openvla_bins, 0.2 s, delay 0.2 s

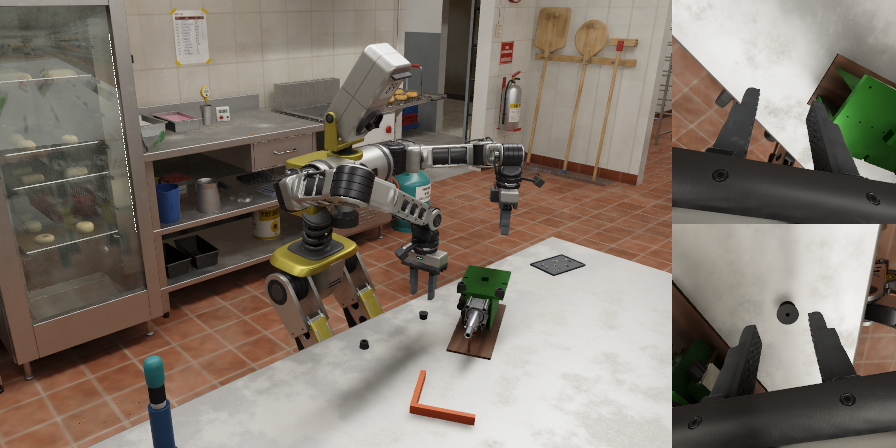R 227 178 1541, 0 94 35, -78 -22 59, 40. L 472 10 1652, 1 94 35, -17 34 -92, 40. Base. Camera 798, -1 -94 -35

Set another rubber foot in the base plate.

128 129 130 128 128 128 94 134 118 148 128 128 128 94 128 128 128
